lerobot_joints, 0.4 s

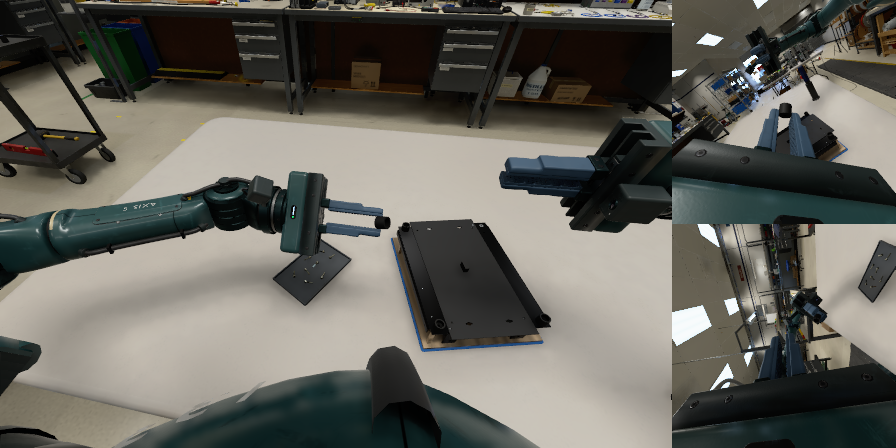R joints 74 76 -73 117 -11 46 3, 393 -136 1083, 5 100 -6, 8 -7 -99, 8. L joints 60 55 -76 117 -16 30 -139, 386 11 990, 0 -100 0, -71 0 -70, 16. Torso joints 328. Base. Head 10 45. Camera 109 14 1258, 70 12 -71, 17 -98 0
{"right_j1.pos": 73.8, "right_j2.pos": 75.7, "right_j3.pos": -73.0, "right_j4.pos": 117.5, "right_j5.pos": -10.7, "right_j6.pos": 46.4, "right_j7.pos": 2.8, "right_grip.pos": 7, "left_j1.pos": 60.0, "left_j2.pos": 54.5, "left_j3.pos": -76.3, "left_j4.pos": 116.6, "left_j5.pos": -15.9, "left_j6.pos": 29.8, "left_j7.pos": -139.4, "left_grip.pos": 15, "t1.pos": 328.0, "forward.pos": 0.0, "left.pos": 0.0, "turn_left.pos": 0.0, "pan.pos": 10.0, "tilt.pos": 45.0}

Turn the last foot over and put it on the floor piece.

{"right_j1.pos": 86.6, "right_j2.pos": 68.7, "right_j3.pos": -83.8, "right_j4.pos": 117.5, "right_j5.pos": -21.0, "right_j6.pos": 46.7, "right_j7.pos": 16.4, "right_grip.pos": 8, "left_j1.pos": 58.9, "left_j2.pos": 54.4, "left_j3.pos": -76.0, "left_j4.pos": 116.2, "left_j5.pos": -16.1, "left_j6.pos": 30.1, "left_j7.pos": -140.2, "left_grip.pos": 7, "t1.pos": 334.7, "forward.pos": 0.0, "left.pos": 0.0, "turn_left.pos": 0.0, "pan.pos": 10.0, "tilt.pos": 45.0}
